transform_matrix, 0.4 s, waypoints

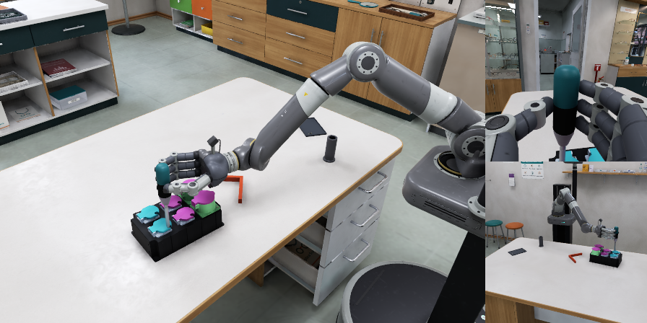R 600 684 242, 31 95 1, 95 -31 0, 29, tips 0 -28 175, 30 25 177, 0 24 178, -30 24 178. Base. Camera -129 1197 915, 55 -61 -57, -74 -67 1
matrix: -0.003 0.951 0.310 0.600 -0.005 -0.310 0.951 0.684 1.000 0.002 0.006 0.242; gripper: 0.029; thumb: 0.000 -0.028 0.175; index: 0.030 0.025 0.177; middle: 0.000 0.024 0.178; ring: -0.030 0.024 0.178
base: 0.000 0.000 0.000

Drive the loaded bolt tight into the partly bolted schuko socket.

matrix: -0.003 0.951 0.310 0.598 -0.005 -0.310 0.951 0.681 1.000 0.001 0.006 0.241; gripper: 0.015; thumb: 0.000 -0.003 0.165; index: 0.030 0.012 0.173; middle: 0.000 0.010 0.173; ring: -0.030 0.010 0.174
